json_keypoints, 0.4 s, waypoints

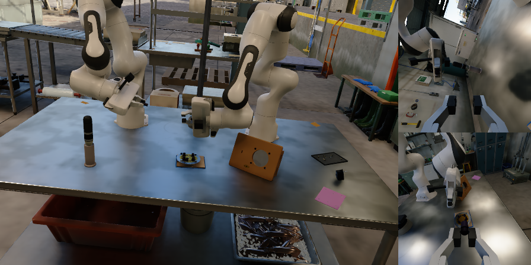R 475 -213 1035, -1 97 -24, 98 -4 -20, 10. L 408 -43 966, -1 -100 -9, -35 8 -93, 24. Camera 1668 50 1460, -91 -2 -40, -6 99 9
{"right": {"points": [476.1, -329.2, 1064.3, 460.3, -212.2, 1038.2, 489.9, -213.4, 1032.3]}, "left": {"points": [408.6, 77.0, 976.1, 400.3, -40.8, 945.2, 415.5, -44.4, 986.3]}}

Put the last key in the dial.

{"right": {"points": [432.6, -256.6, 997.7, 422.9, -136.6, 998.3, 441.4, -136.7, 990.3]}, "left": {"points": [408.5, 77.0, 976.1, 400.3, -40.8, 945.3, 415.4, -44.4, 986.4]}}
